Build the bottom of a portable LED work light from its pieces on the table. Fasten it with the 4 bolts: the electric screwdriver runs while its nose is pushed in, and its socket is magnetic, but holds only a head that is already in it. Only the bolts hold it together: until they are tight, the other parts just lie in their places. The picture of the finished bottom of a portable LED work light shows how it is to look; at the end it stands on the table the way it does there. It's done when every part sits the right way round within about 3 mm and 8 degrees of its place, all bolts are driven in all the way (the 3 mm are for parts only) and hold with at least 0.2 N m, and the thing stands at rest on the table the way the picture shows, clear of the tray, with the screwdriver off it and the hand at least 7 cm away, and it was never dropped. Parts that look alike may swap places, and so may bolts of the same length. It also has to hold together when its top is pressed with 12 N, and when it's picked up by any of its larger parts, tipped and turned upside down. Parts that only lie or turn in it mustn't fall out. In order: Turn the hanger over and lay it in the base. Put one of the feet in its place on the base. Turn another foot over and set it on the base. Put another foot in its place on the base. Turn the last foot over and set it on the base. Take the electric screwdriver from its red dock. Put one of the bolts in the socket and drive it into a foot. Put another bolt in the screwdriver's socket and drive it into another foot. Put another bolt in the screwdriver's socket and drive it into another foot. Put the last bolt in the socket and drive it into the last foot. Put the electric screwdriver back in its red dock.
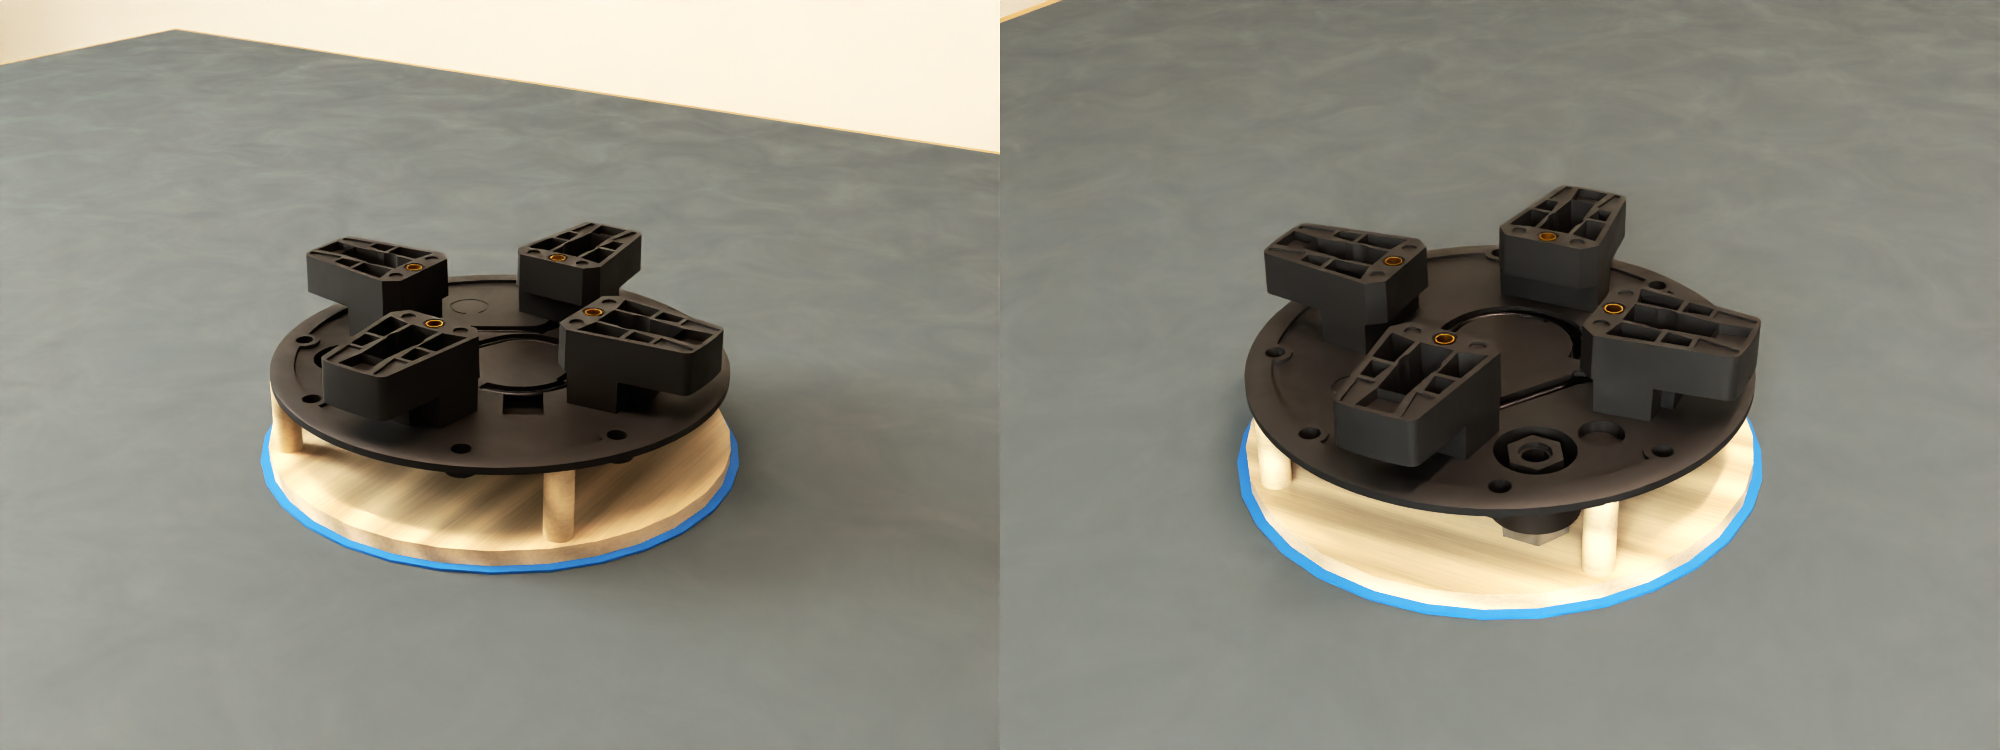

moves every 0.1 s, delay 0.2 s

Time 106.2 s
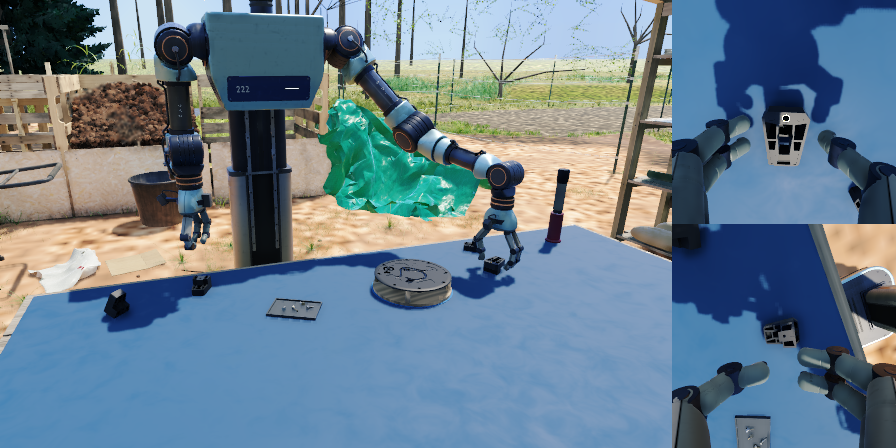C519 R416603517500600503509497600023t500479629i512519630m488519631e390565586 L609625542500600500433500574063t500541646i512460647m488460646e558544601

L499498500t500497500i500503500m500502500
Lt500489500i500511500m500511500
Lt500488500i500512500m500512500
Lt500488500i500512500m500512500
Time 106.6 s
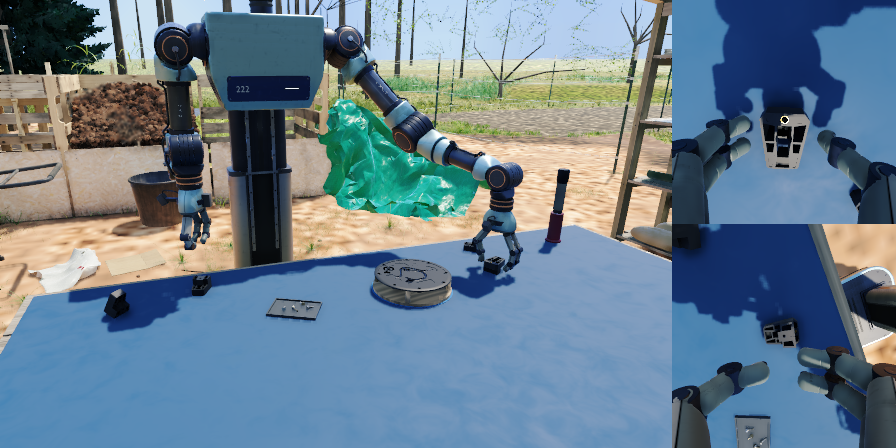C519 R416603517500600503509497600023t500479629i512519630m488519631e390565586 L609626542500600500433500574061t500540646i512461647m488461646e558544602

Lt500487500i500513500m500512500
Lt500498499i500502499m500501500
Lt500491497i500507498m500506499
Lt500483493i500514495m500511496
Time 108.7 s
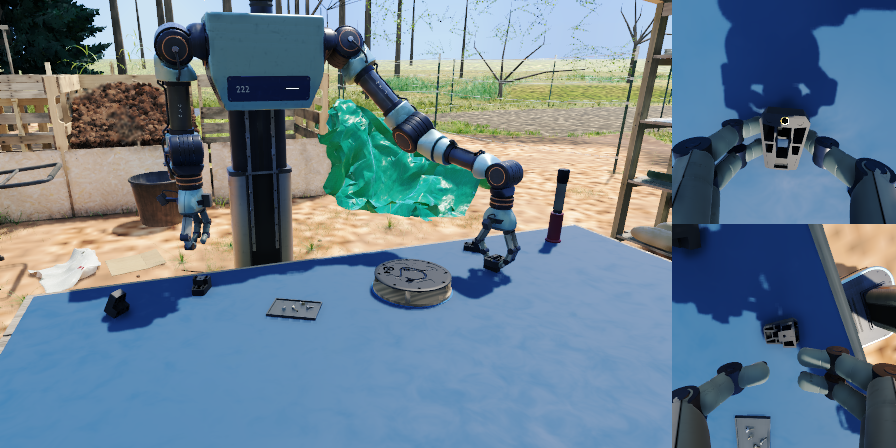C519 R416603517500600503509497600023t500479629i512519630m488519631e390565586 L609623542500600500433500574031t500524644i512474646m488476646e558544602

R498500500500498500500 L466486483501507500500
L458493479501508500500
R499500500499498500500 L454493480501508500500
L454489481501508499500
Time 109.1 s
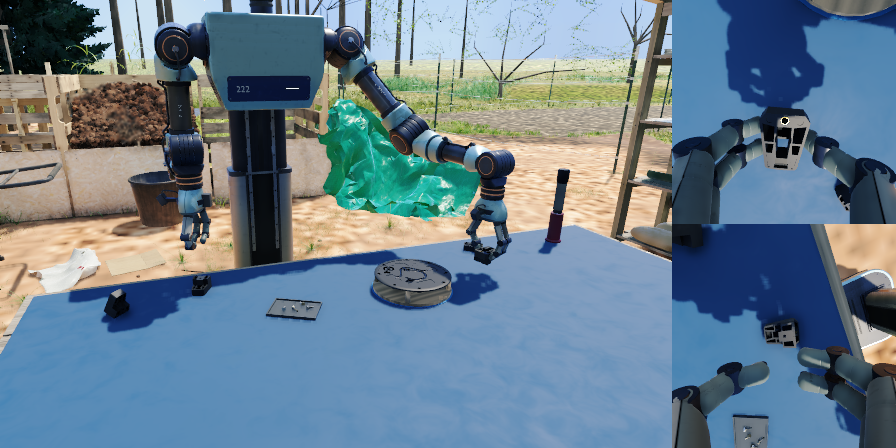C519 R416603516500600503507497600023t500479629i512519630m488519631e390565586 L598617537500600501439499579031t500524644i512474646m488476646e556546604

R499499500500498500500 L455487484500507499500m500517495
L454485484499507499500
R499499500500499499500 L457484486499505499500
R499499500499499499500 L463486488499504499500
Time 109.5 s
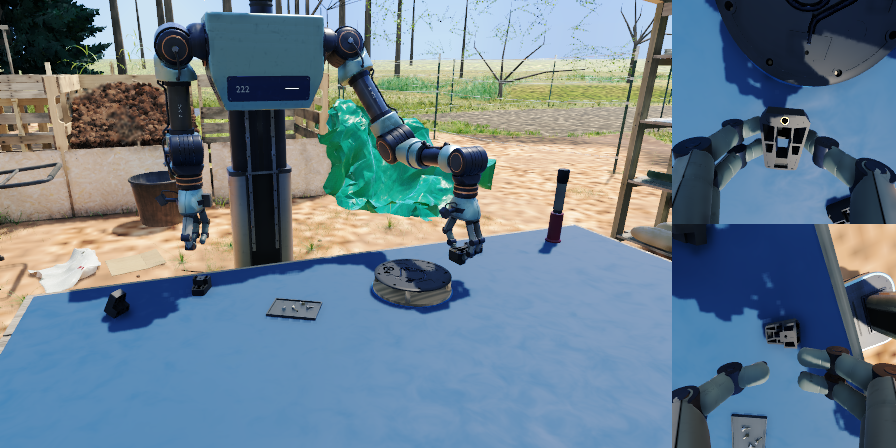C519 R416603516499600502504498600023t500479629i512519630m488519631e390565586 L578612528502600501448500585031t500524644i512474646m488477646e546553602

R499500500499498500500 L470495492499503499500m500517494
L480506496
L490513499499500500500
R500499501500499500500 L497514500
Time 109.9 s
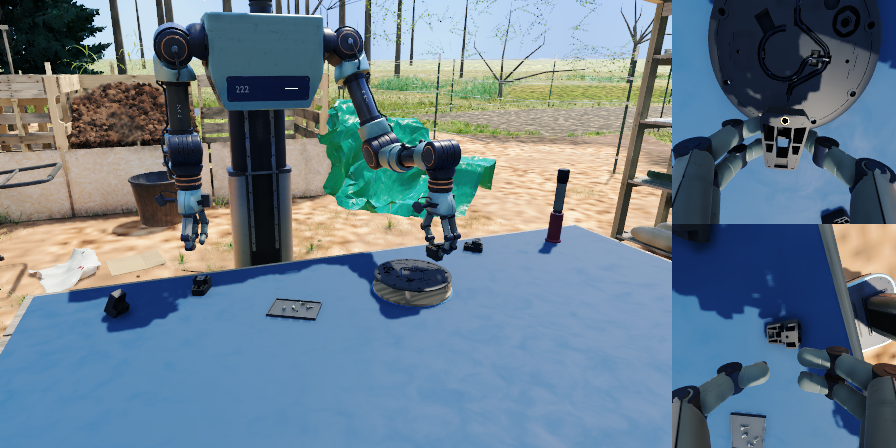C519 R415603516500600501502499600023t500479629i512519630m488519631e389565586 L565608524503600500453502588031t500524644i512475646m488477646e535558599

L499509501
L500502501
hold
hold
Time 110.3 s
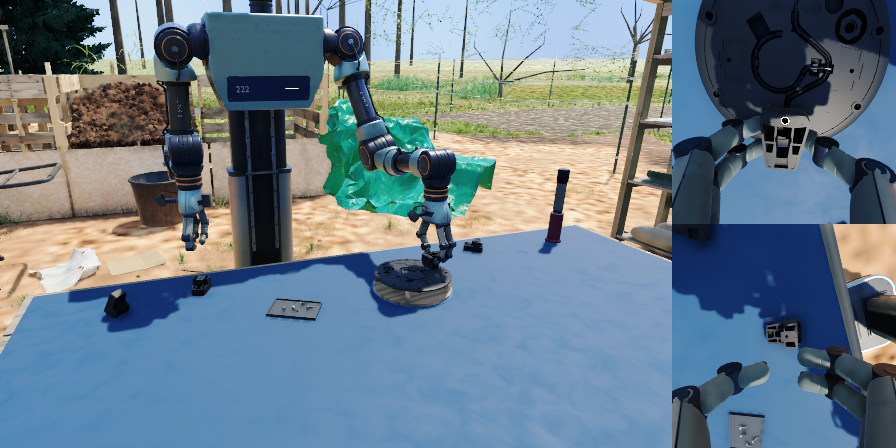C519 R416603516500600502501498600023t500479629i512519630m488519631e390565586 L562614523503600499453503588031t500524645i512475646m488477646e532559600

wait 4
L499499501
hold
hold
L500500501
L500502501
L500505500
L499505500
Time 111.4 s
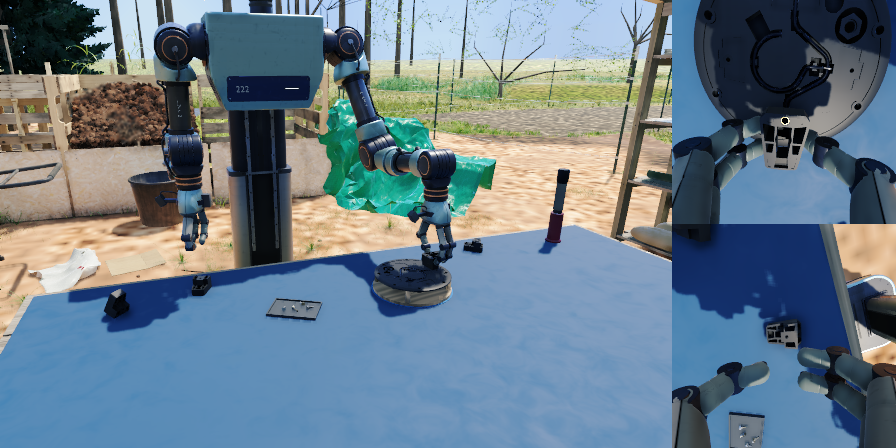C519 R416603516500600502501498600023t500479629i512519630m488519631e390565586 L562614523503600499453503588031t500524645i512475646m488477646e532559600

L499503500
hold
L500500501
hold
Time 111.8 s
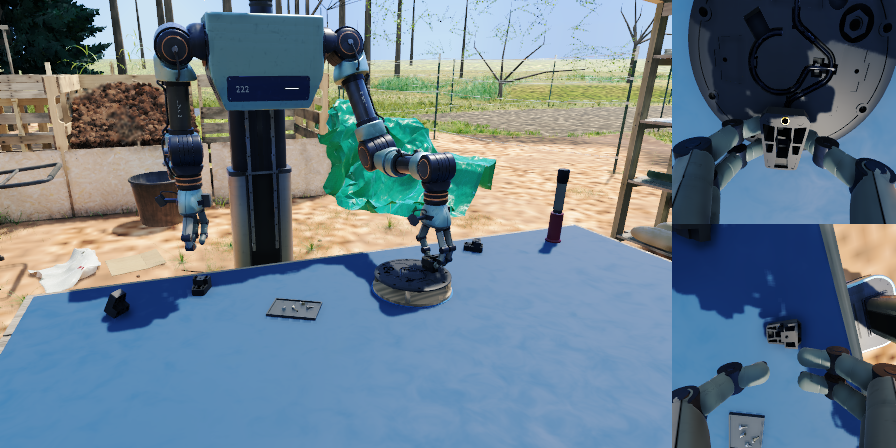C519 R415603516500600502501498600023t500479629i512519630m488519631e390565586 L562616523503600499453503588031t500524645i512475646m488477646e532559600

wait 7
L500500502
hold
L501501503500501500500
hold
L501500502
hold
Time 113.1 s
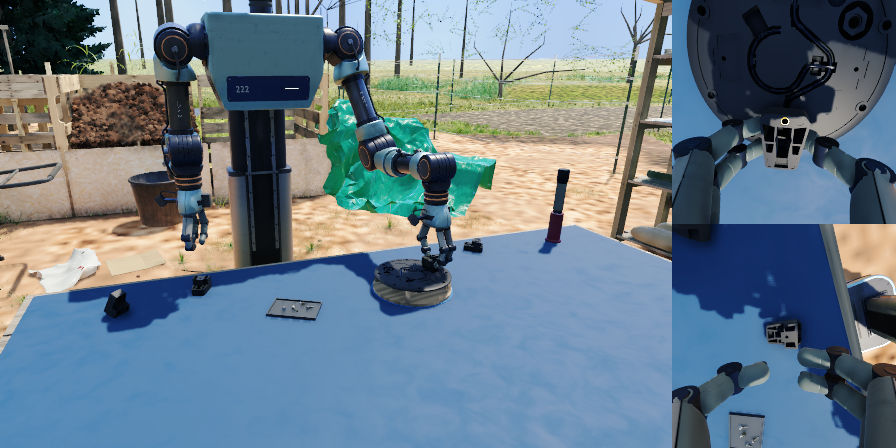C519 R415603516500600502501498600023t500479629i512519630m488519631e390565586 L563616524503600499453503588031t500524645i512475646m488477646e532559600

hold
hold
hold
hold
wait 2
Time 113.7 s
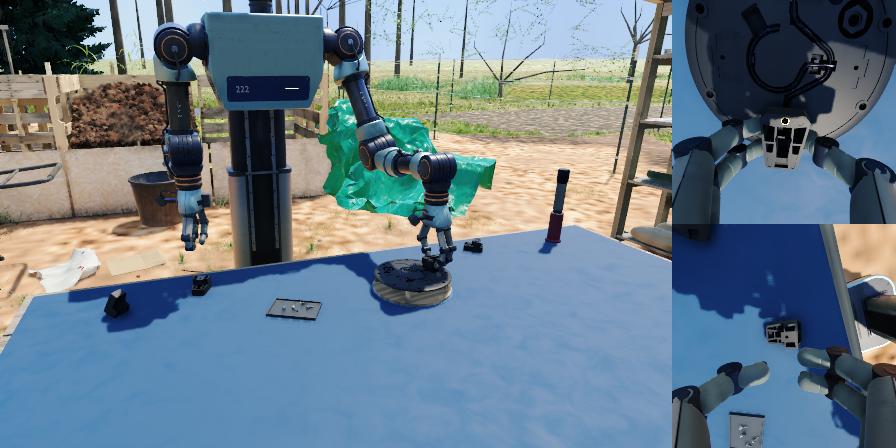C519 R415603516500600502501498600023t500479629i512519630m488519631e390565586 L563616524503600499453503588031t500524645i512475646m488477646e533559600

hold
Lt500482494i500517495m500514495
Lt500493498i500507498m500505498
Lt500501500i500499500m500499500
Lt500502500i500498500m500498500
Lt500503500i500497500m500497500
Lt500504500i500496500m500496500
Lt500506500i500494500m500493500
Lt500506500i500496500
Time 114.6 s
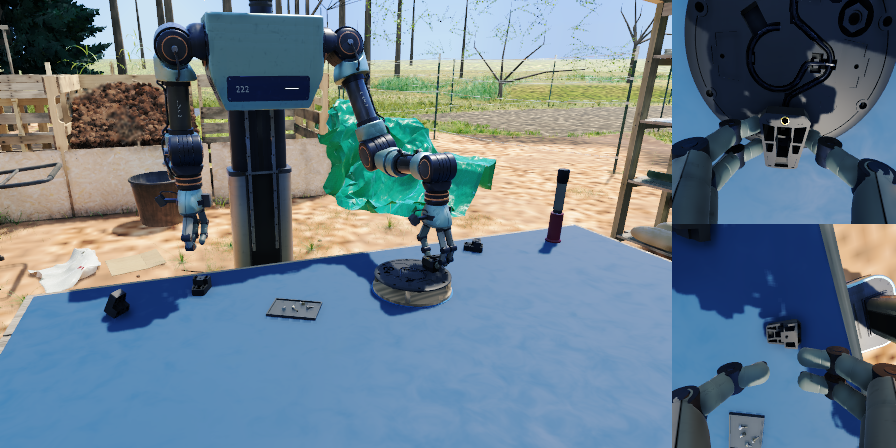C519 R416603516500600502501498600023t500479629i512519630m488519631e390565586 L563616524503600499453503588036t500527645i512472646m488474646e533559600

L499499501
hold
Lt500501501m500499501
hold
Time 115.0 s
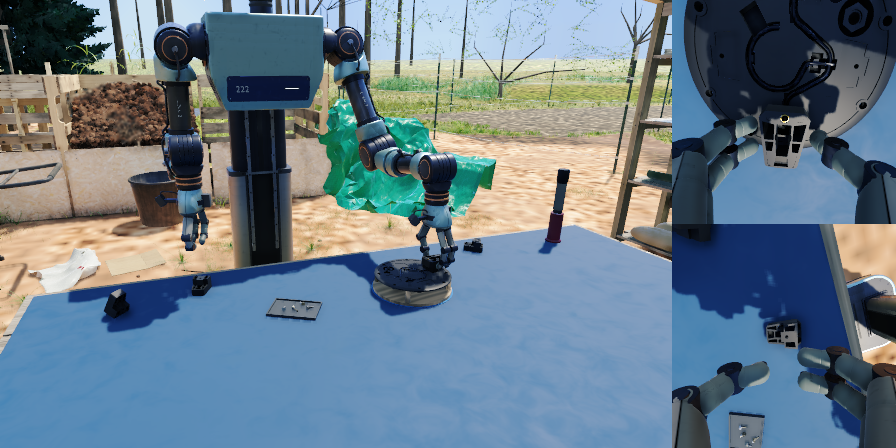C519 R416603516500600502501498600023t500479629i512519630m488519631e390565586 L563616524503600499454503589049t500534645i512467646m488468646e533559600

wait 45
Rt500497504i500503504m500504504
Rt500486513i500517513m500517513
Rt500465518i500537517m500537517
Rt500455513i500548512m500548512
Rt500463504i500535504m500535504
Rt500480499
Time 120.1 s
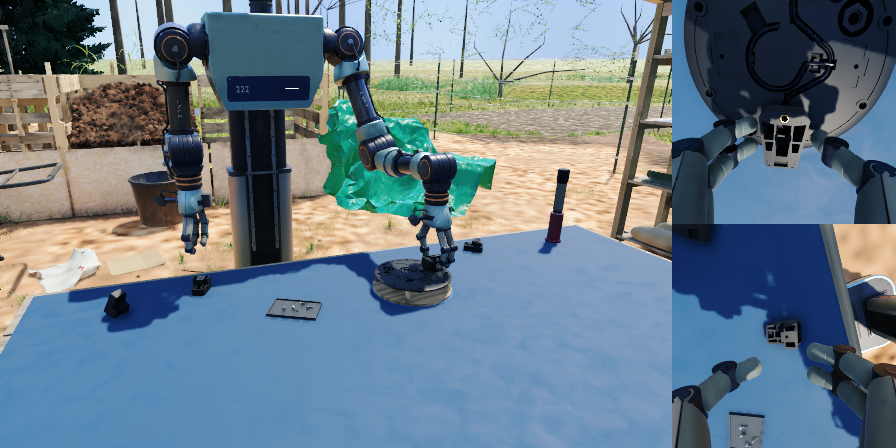C519 R416603516500600502501498600053t500465642i512535643m488535643e390565586 L563616524503600499454503589050t500534646i512467646m488467647e533559600

Rt500489498i500509498m500509498
hold
hold
hold
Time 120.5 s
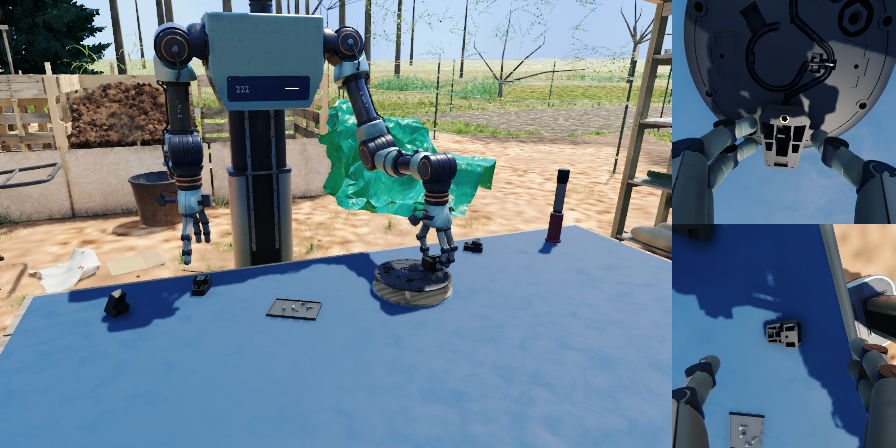C519 R416603516500600502501498600125t500428646i512570647m488570647e390565586 L563616524503600499454503589050t500534646i512467646m488467647e533559600

hold
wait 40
Rt500502500i500498500m500498500
R500503501t500510500i500489500m500490500 L499494501
R500509501t500512500i500488500m500488500 L499488501
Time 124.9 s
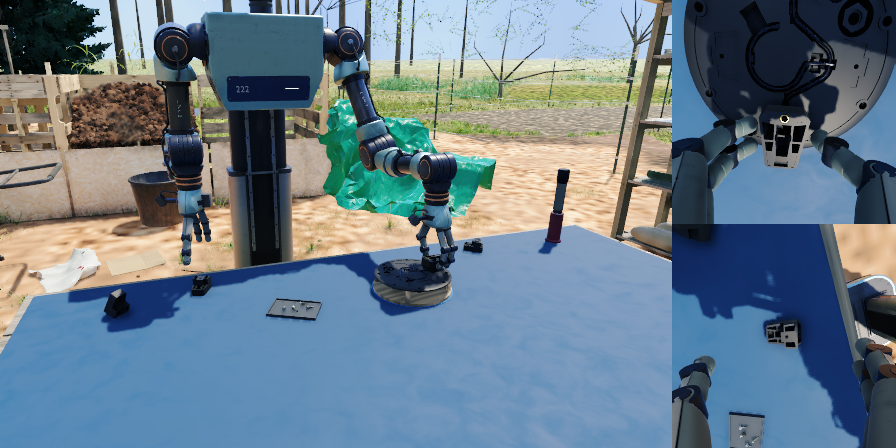C519 R416603516500600502501498600126t500425646i512574646m488574647e390565586 L563616524503600499454503589050t500534646i512467646m488467647e533559600

R500512501t500511500i500489500m500489500 L500480501
R500513501t500508500i500489500m500489500 L499473501
R501514501t500506500i500488500m500489500 L499471501
R501514501t500505500m500490500 L498472501
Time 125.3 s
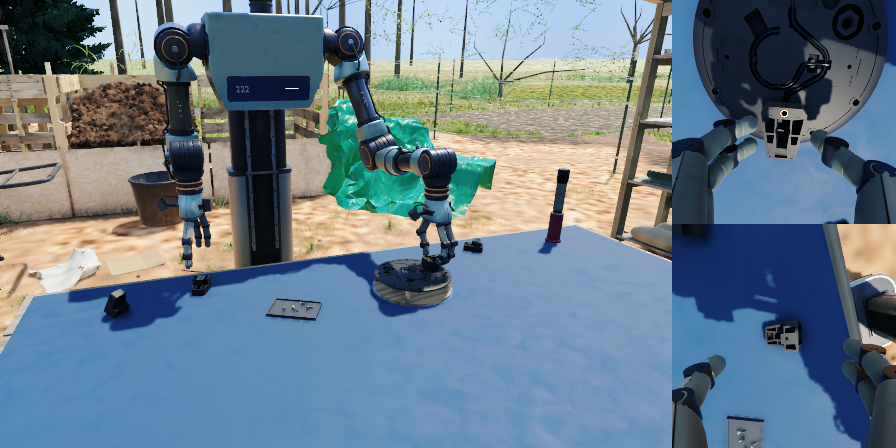C519 R416606516500600502501498600109t500436646i512562647m488562647e390565587 L563612524503600499454503588050t500534646i512467646m488467647e533559600

R501514500500501499500t500506499i500496500m500496500 L499476501
R501515500t500507499i500498500m500497500 L500482501
R500517501500500500500t500498500i500497500m500498500 L500489501
R499518501t500501501i500494500m500493500 L499495501
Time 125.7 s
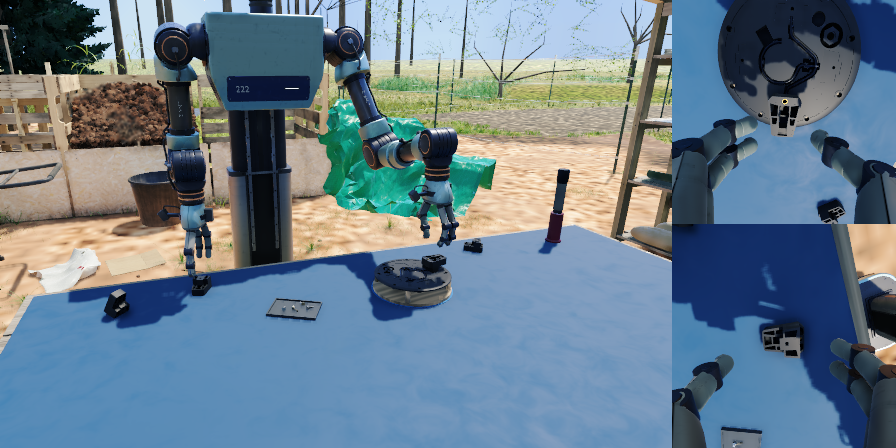C519 R416613516500600502502498600091t500444646i512551647m488552647e390564588 L562600524503600498453503588050t500534646i512467646m488467647e536558600

R499512501t500505501i500492500m500491500
Rt500509500m500493500
Rt500502499i500504500m500504500
Rt500499499
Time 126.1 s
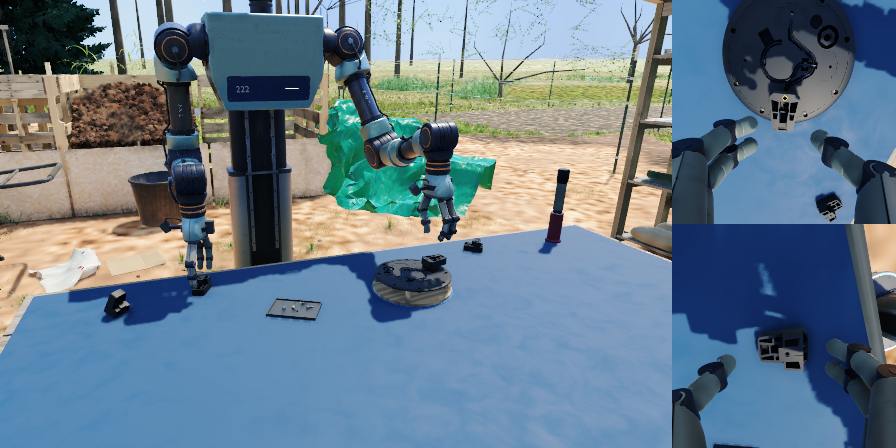C519 R416620516500600502502498600086t500445646i512548647m488548647e390564589 L563598524503600499453503588050t500534646i512467646m488467647e537557599

hold
hold
hold
hold
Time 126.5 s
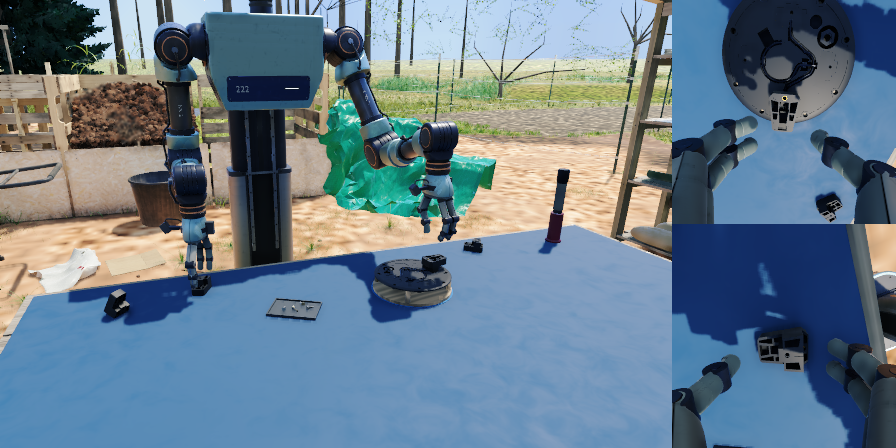C519 R416620516500600502502498600083t500449646i512549647m488549647e390564589 L562598524503600499453503588050t500534646i512467646m488467647e536557599

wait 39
R499504501
R499512501
R499516500
R499516500
R499512500
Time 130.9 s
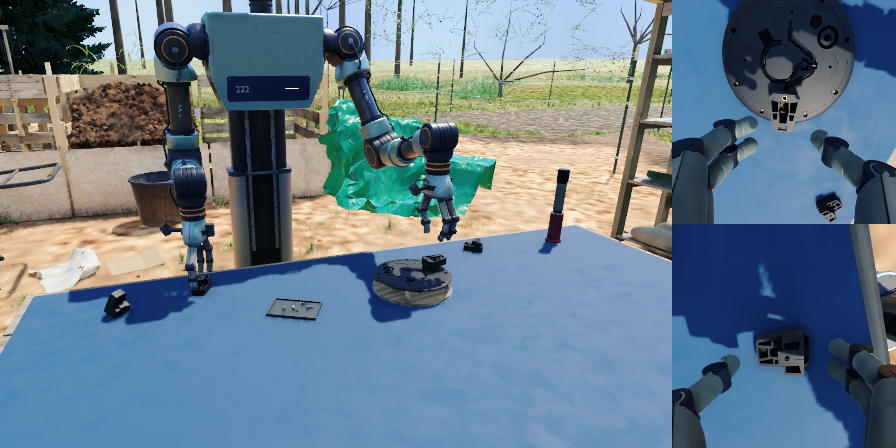C519 R416622516500600502502498600084t500449646i512550647m488550647e390564589 L562598524503600499453503588050t500534646i512467646m488467647e536557599

R499505500
hold
hold
Rt500510500i500492500m500492500
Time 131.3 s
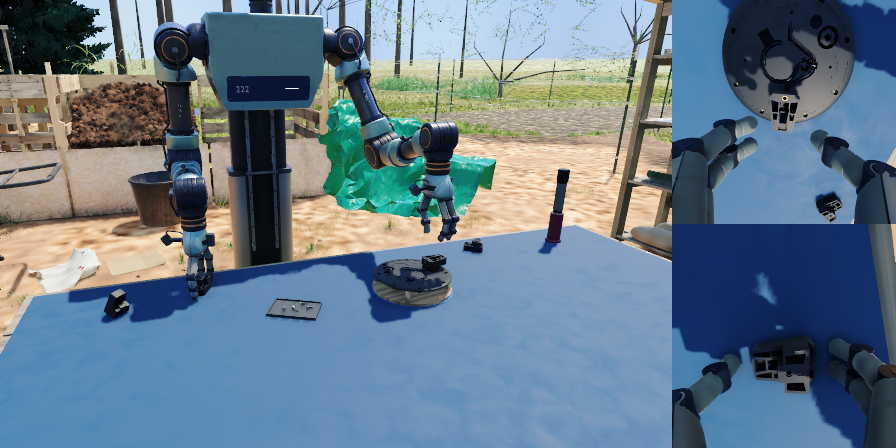C519 R416628516500600502502498600084t500449646i512550647m488550647e389564588 L562598524503600499453503588050t500534646i512467646m488467647e536557599

Rt500514500i500488500m500489500
Ri500488500m500489500
Rt500506500i500488500m500488500
Rt500509500i500488500m500488500
Rt500501500i500499500m500499500
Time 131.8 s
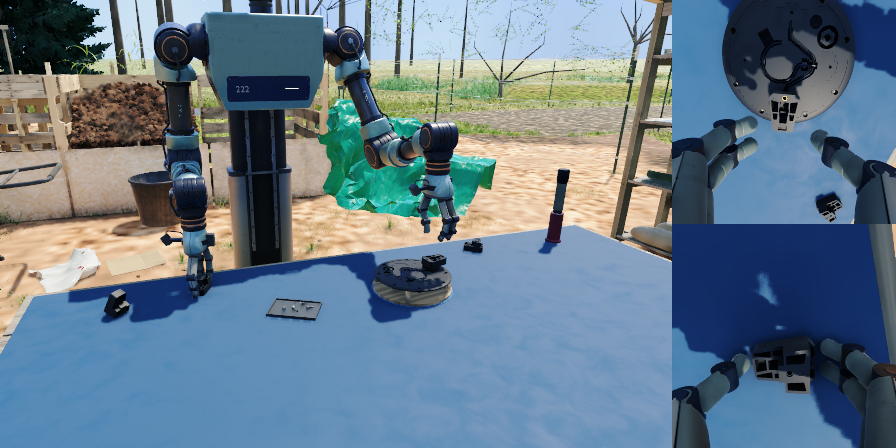C519 R416628516500600502502498600066t500459646i512542647m488542647e389564588 L562598524503600499453503588050t500534646i512467646m488467647e536557599

Rt500508499i500495499m500496499
Rt500518495i500488497m500489497
Rt500526492i500480495m500481495
hold
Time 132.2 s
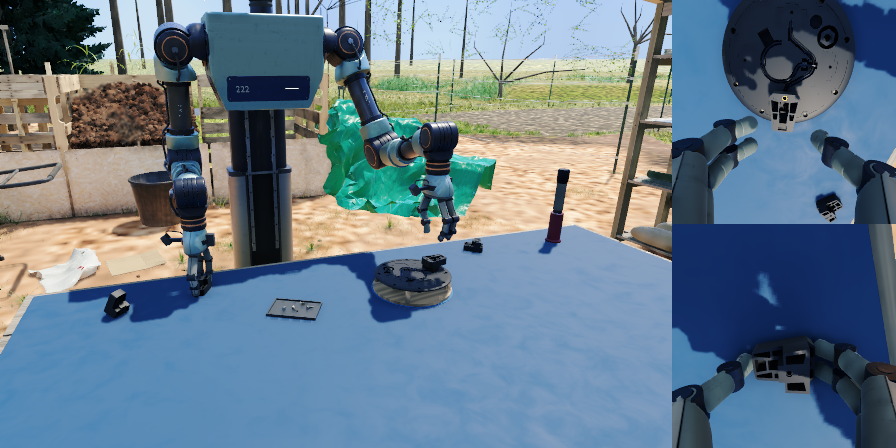C519 R416628516500600502502498600053t500464646i512534647m488535647e389564588 L562598524503600499453503588050t500534646i512467646m488467647e536557599

Rt500526492i500479495m500479495
Rt500525493
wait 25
R500498501 L498498501t500505500i500495501m500495500
R499490501 L494497501499500503500t500507500i500493501m500493500
R501480501501501498500 L489496501498501506500i500493500
R508473502504505493500 L484494502497501508500
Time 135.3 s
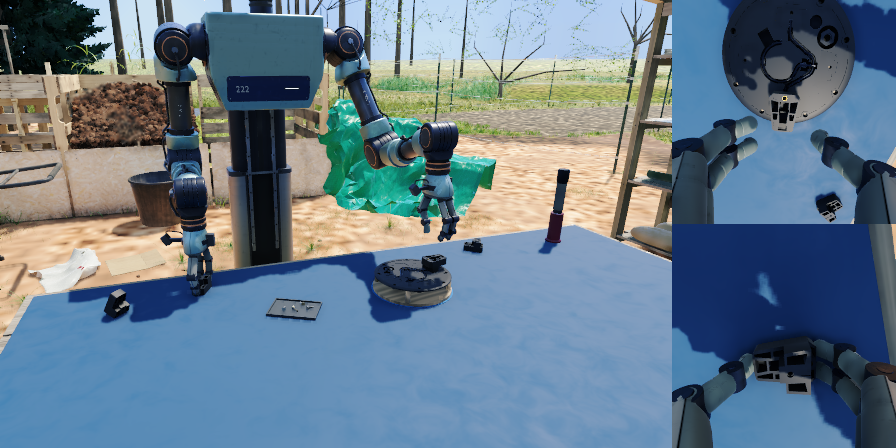C519 R416627516500600502502498600051t500466645i512534646m488534646e389564588 L562598524503600499453503588051t500535646i512467646m488467647e536557599

R515470503509509488500 L478492502496501510500
R522475503514512483500 L472491502496501513500
R526480502517515481500 L468492502495501515500
R526482502519516480500 L468491502495500517500
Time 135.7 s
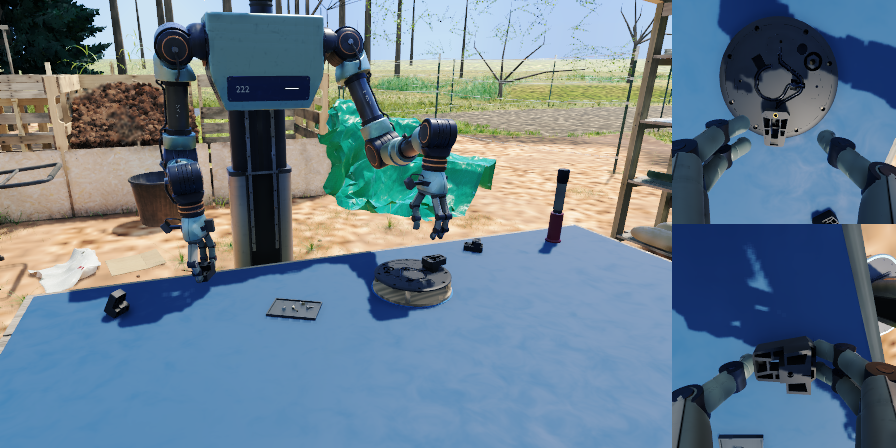C519 R420617517510599508508491599051t500466645i512534646m488534646e386565585 L555595524492599494454501589063t500541646i512460647m488461647e538557602

R527482503520517480500 L467490503495500518500
R526483503522516482500 L467491502495499518500
R526483503523515483500 L467491502495499518500
R526483503524515483500 L467491502496499519500
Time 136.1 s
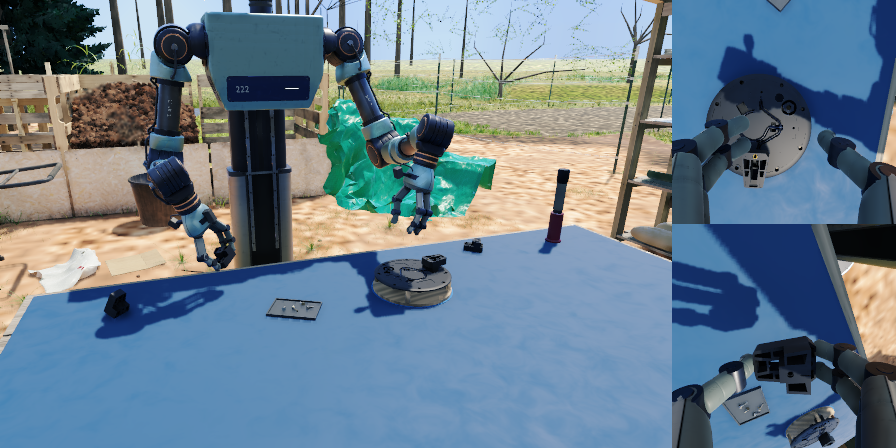C519 R433608518541587527524461589051t500466645i512534646m488534646e379564574 L540592524468594487455497589063t500541646i512460647m488460647e539558607

R526484503524515484500 L468491501497498519500
R526485503525514486500 L468491501497498518500
R526485503526513486500 L467490501497498519500
R526485504526512487500 L467490502497498519500
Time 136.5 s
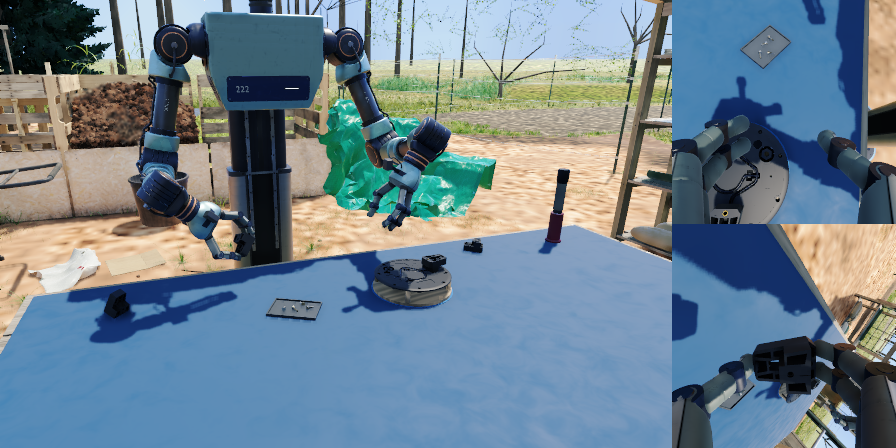C519 R446599519566562542528428563051t500466645i512534646m488534646e378563568 L525587524445581481455490588063t500541646i512460647m488460647e538558612

R526485504527511487500 L467491502497497519500
R527485504528510487500 L466492501498497520500
R527485505528509487500 L467493501499497519500
R527485505528508488500 L468493501499497519500
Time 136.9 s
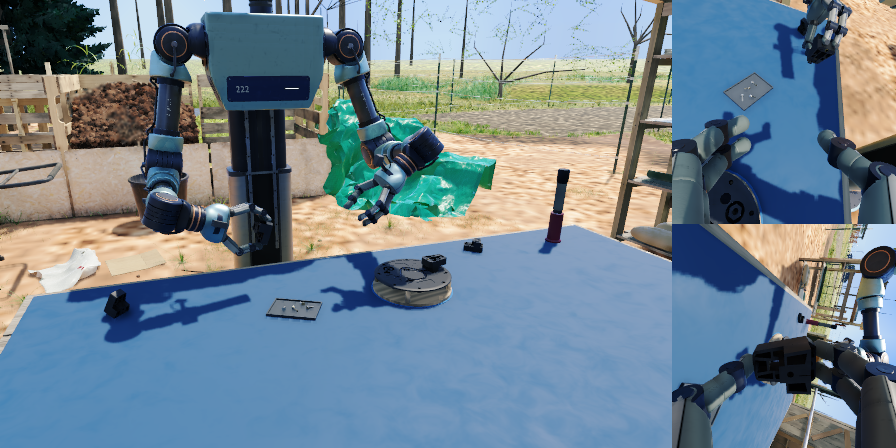C519 R456592519582534546521407530051t500466645i512534646m488534646e383564567 L512583524428565476455483588063t500541646i512460647m488460647e534560616

R525486504527507488500 L470493501499497517500
R524487504526506489500 L474494501499498515500
R522488504524505490500 L478495501500498513500
R516491504518504492500 L484496501500499510500
